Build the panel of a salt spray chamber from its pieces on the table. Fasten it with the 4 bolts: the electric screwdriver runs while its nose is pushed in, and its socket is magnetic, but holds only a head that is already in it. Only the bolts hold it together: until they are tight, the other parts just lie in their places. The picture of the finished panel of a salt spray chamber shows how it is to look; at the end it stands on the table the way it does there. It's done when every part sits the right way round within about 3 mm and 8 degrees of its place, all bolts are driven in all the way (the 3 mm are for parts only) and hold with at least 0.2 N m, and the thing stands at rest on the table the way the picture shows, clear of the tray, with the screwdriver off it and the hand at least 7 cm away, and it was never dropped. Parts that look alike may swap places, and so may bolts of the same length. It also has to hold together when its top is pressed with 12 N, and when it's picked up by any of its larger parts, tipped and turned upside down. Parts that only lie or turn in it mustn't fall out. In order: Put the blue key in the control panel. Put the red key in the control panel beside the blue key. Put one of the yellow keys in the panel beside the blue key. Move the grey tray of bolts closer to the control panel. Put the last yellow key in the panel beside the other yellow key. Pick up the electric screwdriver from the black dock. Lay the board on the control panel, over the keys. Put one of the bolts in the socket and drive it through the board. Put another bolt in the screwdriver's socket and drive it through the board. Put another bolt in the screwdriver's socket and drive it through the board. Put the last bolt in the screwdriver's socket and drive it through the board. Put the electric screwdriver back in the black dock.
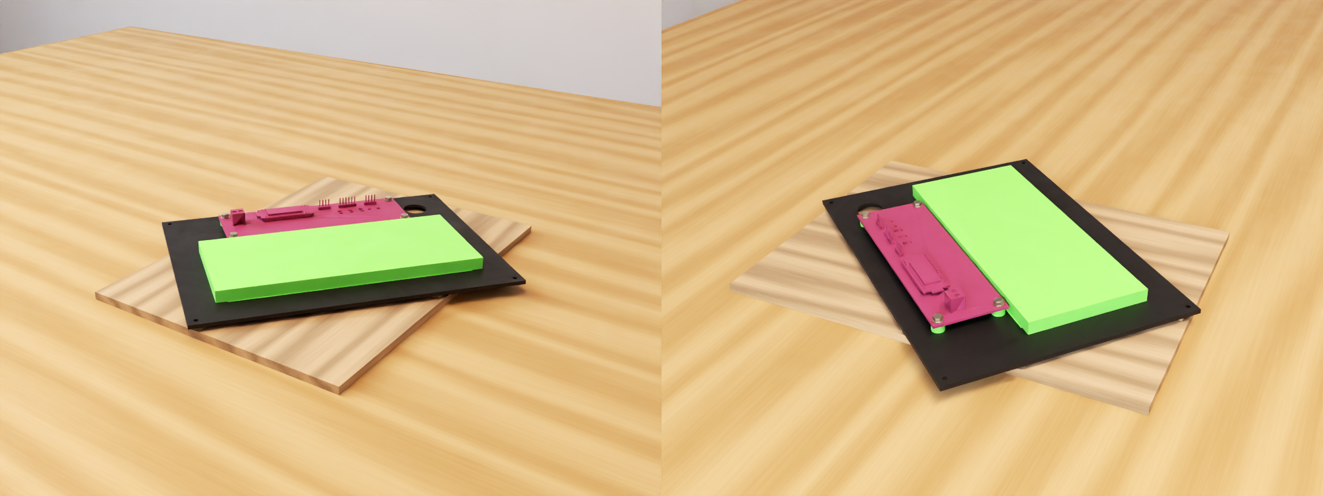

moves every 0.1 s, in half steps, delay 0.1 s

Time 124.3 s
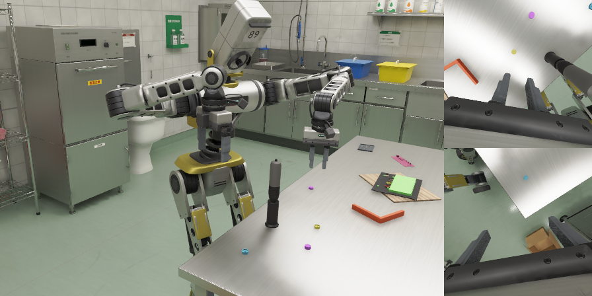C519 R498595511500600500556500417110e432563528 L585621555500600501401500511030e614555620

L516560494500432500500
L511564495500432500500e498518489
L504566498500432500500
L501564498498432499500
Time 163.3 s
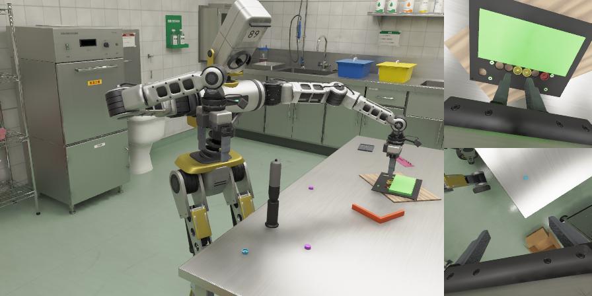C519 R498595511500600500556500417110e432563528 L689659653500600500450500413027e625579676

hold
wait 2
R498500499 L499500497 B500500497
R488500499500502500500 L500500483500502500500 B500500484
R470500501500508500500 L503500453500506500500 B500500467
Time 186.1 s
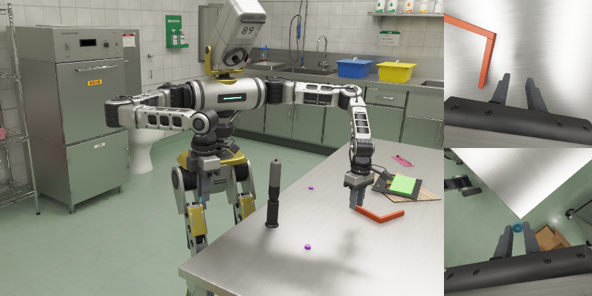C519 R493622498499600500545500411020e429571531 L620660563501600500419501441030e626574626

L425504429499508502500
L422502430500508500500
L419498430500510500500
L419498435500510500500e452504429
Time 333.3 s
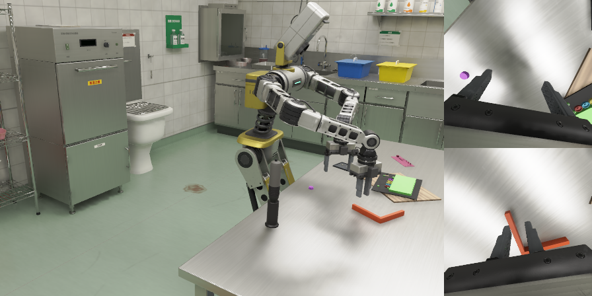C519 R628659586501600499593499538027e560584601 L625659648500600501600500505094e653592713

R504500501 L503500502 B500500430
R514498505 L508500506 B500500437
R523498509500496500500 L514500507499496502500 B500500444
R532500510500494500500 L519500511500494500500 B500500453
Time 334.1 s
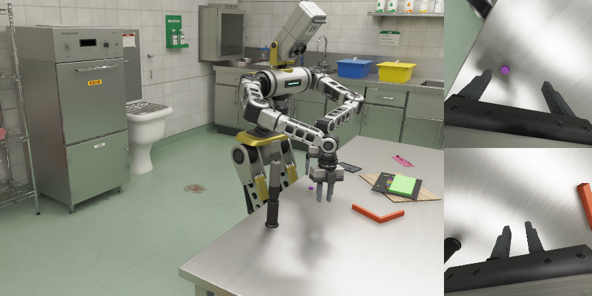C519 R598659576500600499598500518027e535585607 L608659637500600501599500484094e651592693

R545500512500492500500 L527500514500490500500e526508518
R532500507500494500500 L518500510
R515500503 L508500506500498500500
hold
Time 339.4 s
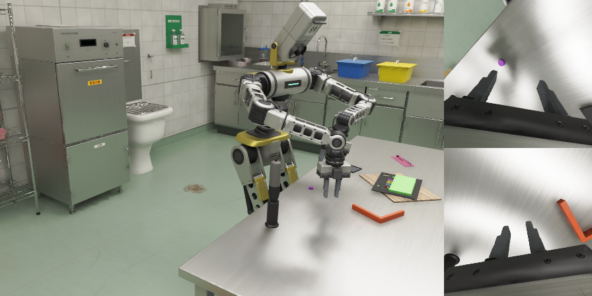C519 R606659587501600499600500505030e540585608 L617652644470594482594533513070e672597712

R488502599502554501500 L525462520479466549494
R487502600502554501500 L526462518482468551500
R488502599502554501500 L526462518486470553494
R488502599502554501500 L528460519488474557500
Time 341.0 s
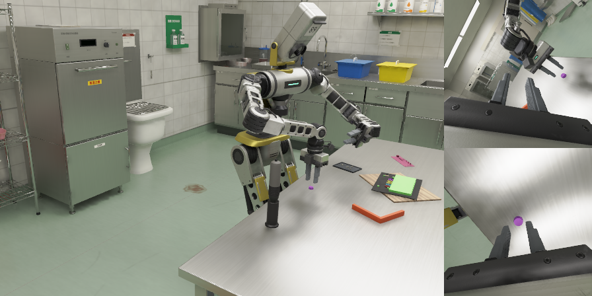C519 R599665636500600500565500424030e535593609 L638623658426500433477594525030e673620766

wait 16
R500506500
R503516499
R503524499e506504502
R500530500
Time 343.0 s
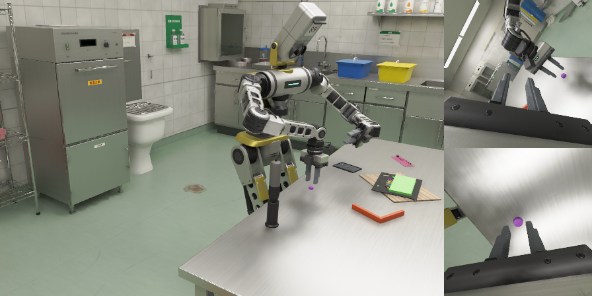C519 R600667636500600500565500424030e536594609 L638623658425500433477594525030e673620766

R498526499
R498518499
R500508500
hold
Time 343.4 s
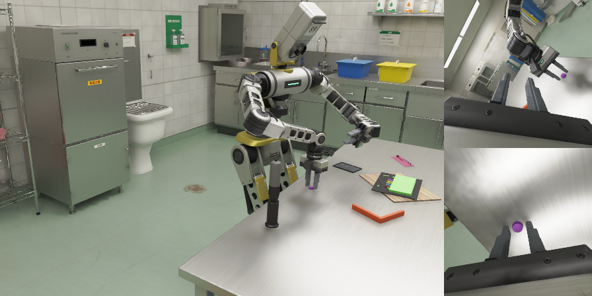C519 R600672636499600500565500424030e536595610 L638623658425500433477594525030e673620766

hold
R500500500500500500497
hold
R500500500500500500497
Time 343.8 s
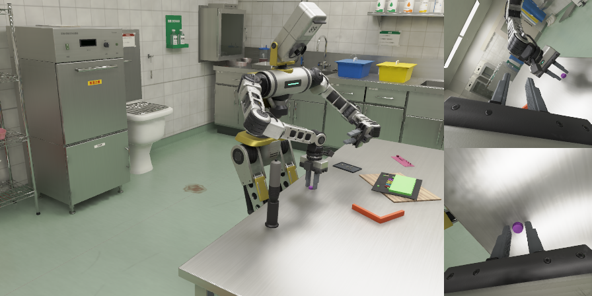C519 R600672636500600500565500424027e537595610 L638623658425500433477594525030e673620766

hold
R500500500500500500497
hold
R500500500500500500497
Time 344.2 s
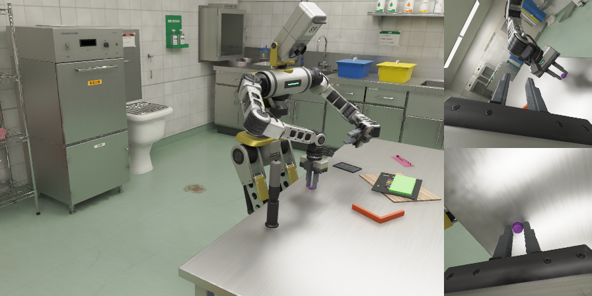C519 R600672636500600500565500424021e537595610 L638623658425500433477594525030e673620766

hold
R500500500500500500497
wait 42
R500496500
R500490500
R503476502501500498500
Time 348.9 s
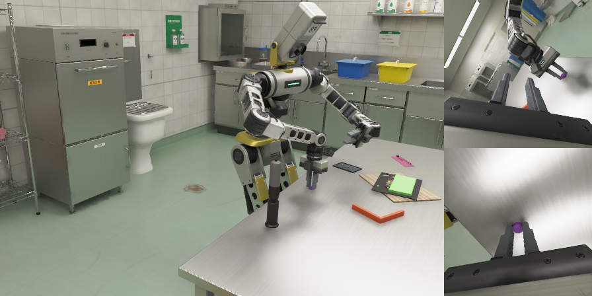C519 R600672636499600500565500424018e536595610 L638623658425500433477594525030e673620766

R507458505505500496500
R514448507515504488500
R531446519532508474500
R544444528546510464500
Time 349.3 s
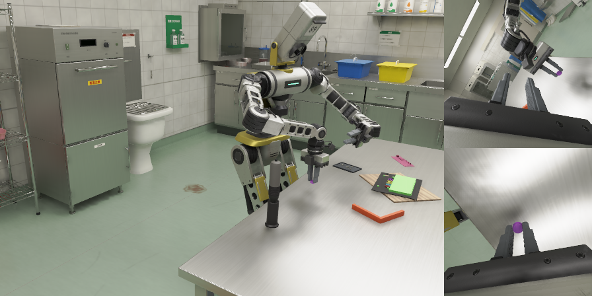C519 R602663638506599508564502423018e531592609 L638623658425500433477594525030e673620766

R549444528551510460500
R550444527551512457500
R549444524552512456500
R549442524554512457500
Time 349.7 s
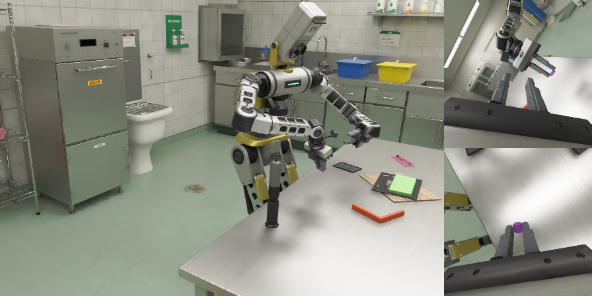C519 R611652643533587538560512421018e523593610 L638623658425500433477594525030e673620766

R547440523553512458500
R546438524551512457500
R546436522551512457500
R545436519551510457500
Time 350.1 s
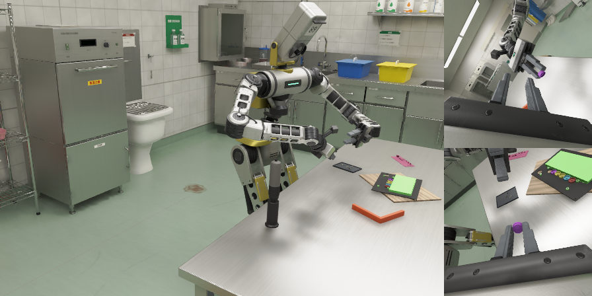C519 R623637649562546563559525423018e517604615 L638623658425500433477594525030e673620766

R541440518549510461500
R531450514541508468500
R522466510527506478500
R514482505516504487500
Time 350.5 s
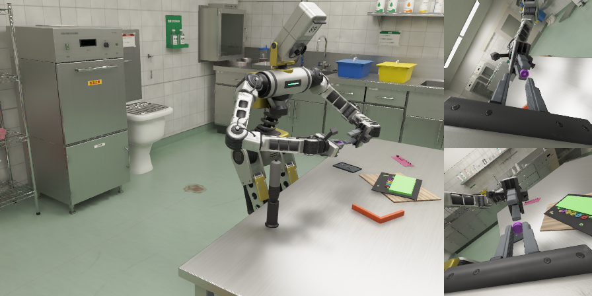C519 R630626652573510567561534428018e518614620 L638623658425500433477594525030e673620766

hold
hold
hold
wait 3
R500498500
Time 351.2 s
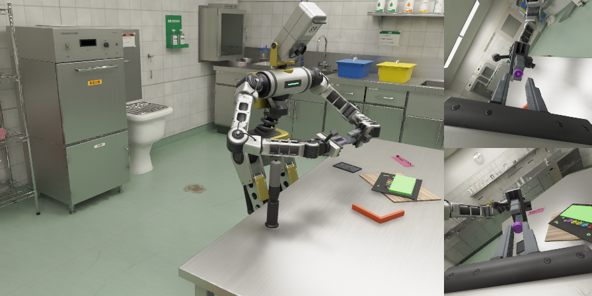C519 R632624652575501566562535430018e519618622 L638623658425500433477594525030e673620766

hold
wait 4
L498500499
L491502492
L483502486
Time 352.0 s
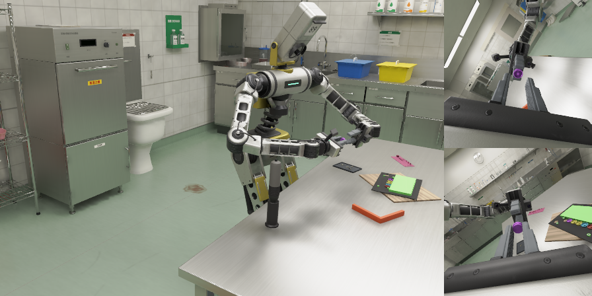C519 R632624652575501566562535430018e519618622 L638623658425500433477594525030e673620766

L476502479
L475502476
L481502482
L491500492
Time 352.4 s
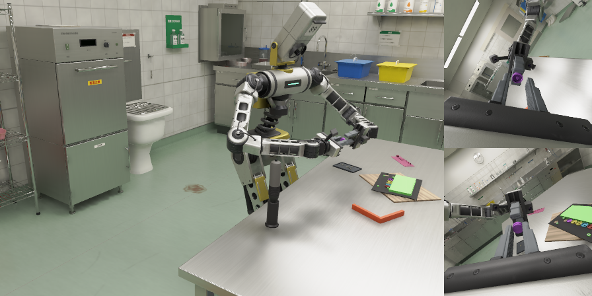C519 R632624652575501566562535430018e519618622 L633624653425500433477594525030e672622762

L497500498
hold
L500500500
L500500500500500500497
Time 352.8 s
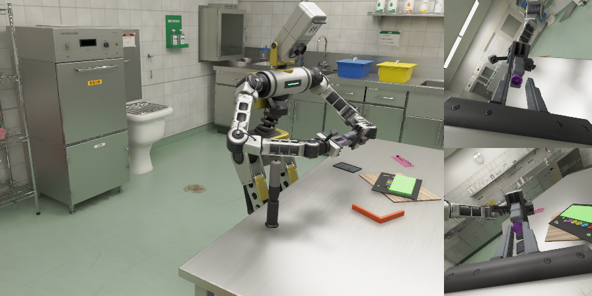C519 R632624652575501566562535430018e519618622 L632624652425500433477594525030e671622761

hold
L500500500500500500497
hold
L500500500500500500497
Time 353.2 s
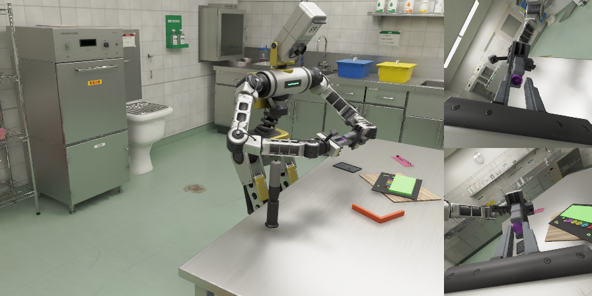C519 R632624652575501566562535430018e519618622 L632624652425500433477594525025e671622761

hold
R500500500 L500500500502500501497
hold
L500500500500500500497
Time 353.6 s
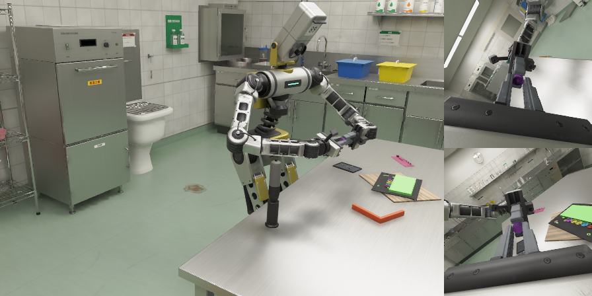C519 R632624652575501566562535430018e519618622 L632624652425500433477594525020e671622761

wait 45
L500502500500502500504
hold
L500500500500500500500
L502498501
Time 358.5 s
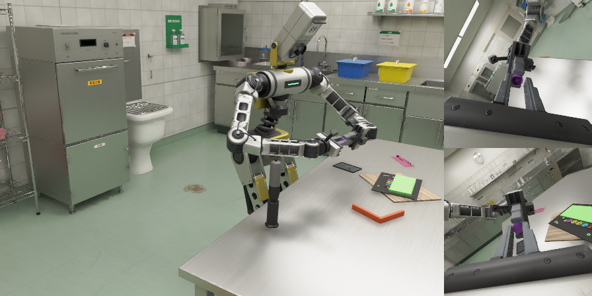C519 R632624652575501566562535430018e519618622 L632624652425500434477594526024e671622761

L503498502
L503500502
hold
hold
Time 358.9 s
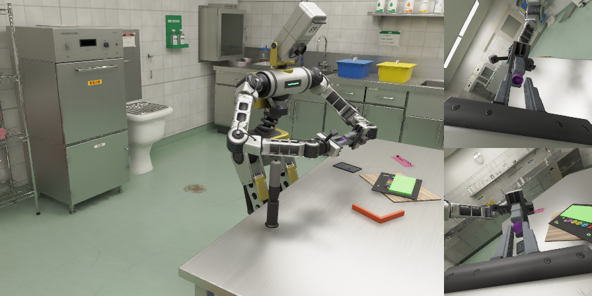C519 R632624652575501566562535430018e519618622 L633624653425500434477594526024e672622761

L500500500500500500497
hold
L500500500500500500497
hold
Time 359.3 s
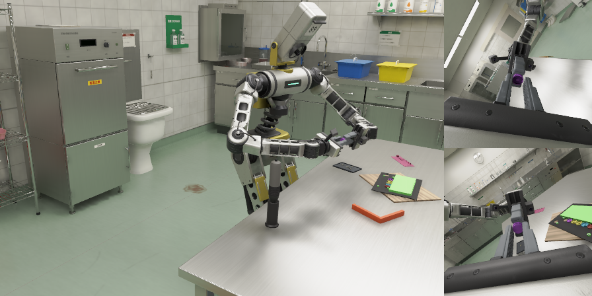C519 R632624652575501566562535430018e519618622 L633624653425500434477594525020e671622761

L500500500500500500497
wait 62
R500500500500500500512
hold
hold
hold
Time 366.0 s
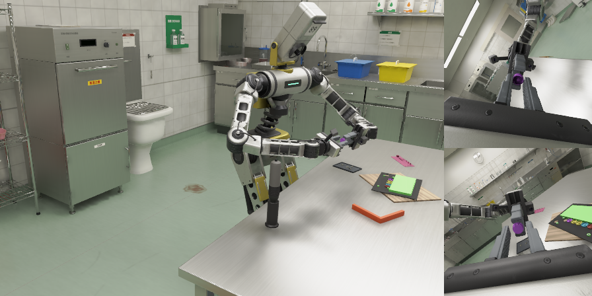C519 R632624652575501566562535430030e519618622 L633624653425500434477594526020e671622761

R498500499
R493500495
R485500487 L502500501
R472500474497500501500 L505500506
R461498461492498502530e470472487 L515500510504498501500
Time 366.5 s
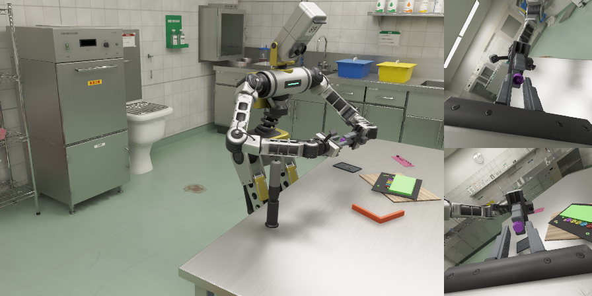C519 R630624651575501566562535430030e518617622 L633624653425500434477594526020e672622761

R446492444477494506500 L527508511521494505500
R435486429460490509500 L537518510541490511500
R430484421453488512500 L537524506552488516500
R430484418451488512500 L537526503560486519500
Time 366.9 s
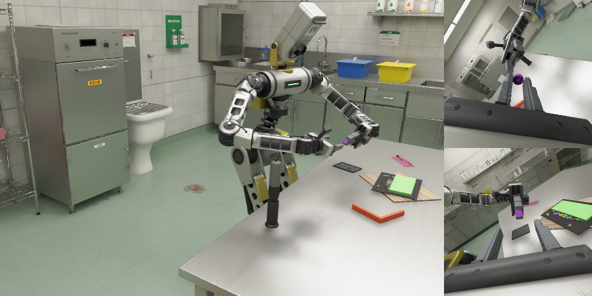C519 R619622639572515568564525427060e510607618 L638626655428507431472588539020e675617765

R429484416451486512500 L538528501565484518500e536438498
R429484413449486514500 L538528501565484518500
R429486413449486514500 L539528503564482517500
R429486413452486513500 L538528504564482517500
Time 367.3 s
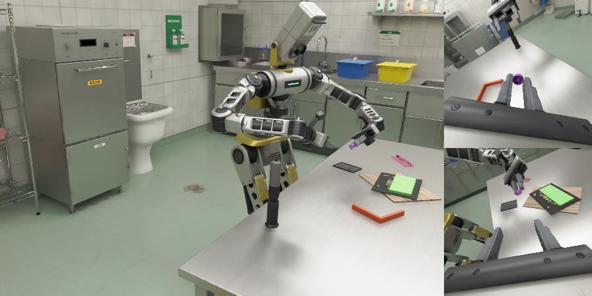C519 R602618618561550561570501429060e502591615 L647633655433533433453552572020e683603764

R428484414454484515500 L540526505563478518500
R428482414454480517500 L539526503561472517500
R429482413458476520500 L539524503559466513500
R430482411459474521500 L541524504555460511500
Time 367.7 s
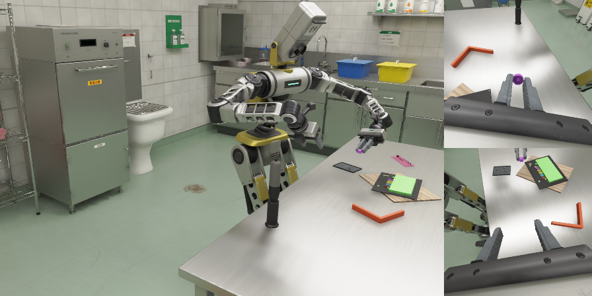C519 R588615602550572548578487439060e501586614 L655638656438551441438514577020e686597760

R427482412461472522500 L541524504554458510500
R426480413463470523500 L541522504553456507500
R426480413461470525500 L540522505552456506500e509462472
R424480412461470525500 L542524507552456506500
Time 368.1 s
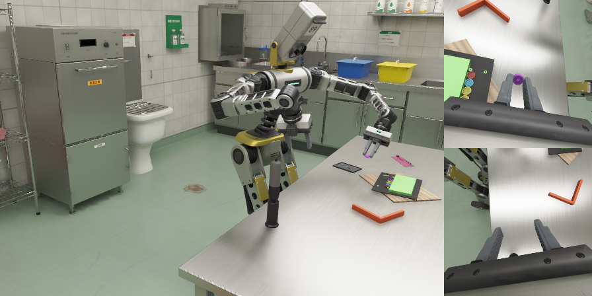C519 R572610582529590532590486460060e506581612 L664643657451570448418481553020e688590756

R425480411463470526500 L544524506550452508500
R429482413464470524500 L543524505547450505500
R443496427469474520500 L543524505543448500500
R458510447477482516500 L543522505539444495500
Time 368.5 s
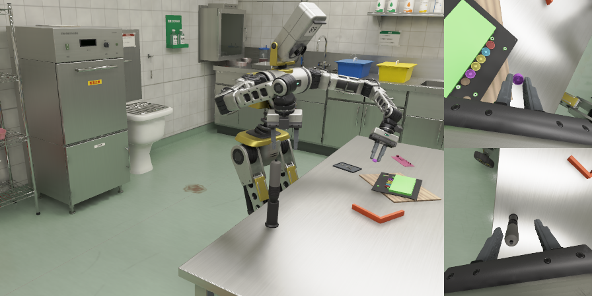C519 R555606563507599510598494483060e509576610 L673648659463585462407464512020e689584749

R480518469487490508500 L543522505536442493500
R496518488 L541522504533440491500
R501512498 L543522505531438490500
R502504501 L543520505530438489500
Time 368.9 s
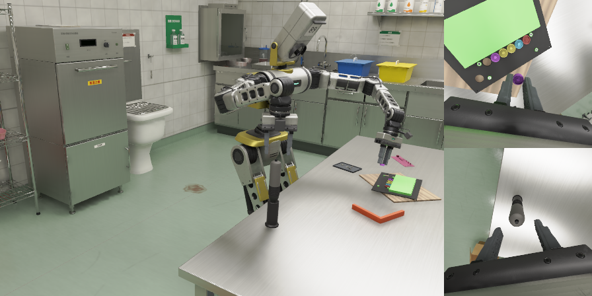C519 R550609556500600500600500492060e508576610 L683654660482596477414474457020e688579740

L542520507530440489500e489484452
L539522507530444489500
L531526504526452491500
L521530505519464494500
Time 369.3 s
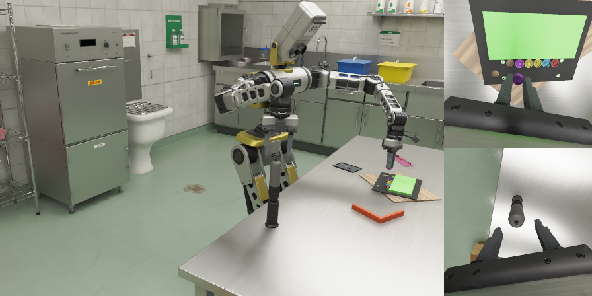C519 R550609556500600500600500492060e508576610 L691658661496600492436491423020e686577733

L512526503511480495500
L503518502
L500510500
hold
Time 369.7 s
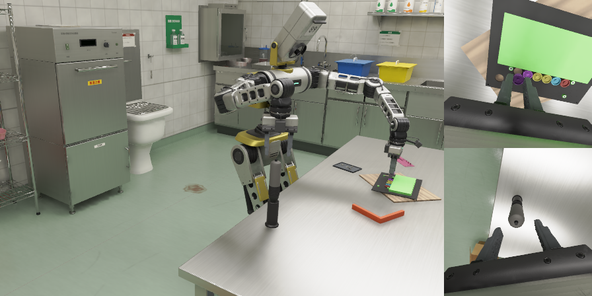C519 R550609556500600500600500492060e508576610 L694663662500600501451501413020e684580727

hold
hold
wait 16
R501506503
R498514506
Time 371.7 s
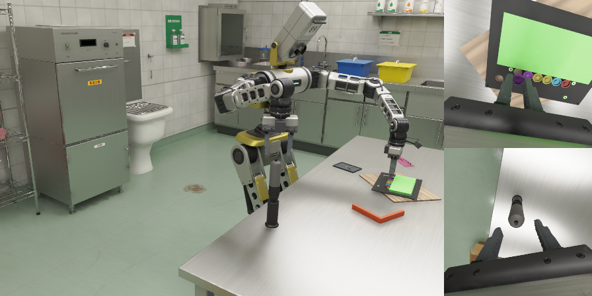C519 R550609556500600500600500492060e508576610 L694664662500600501450501413020e684580727

R498532506
R499550502
R500560500
R500562500
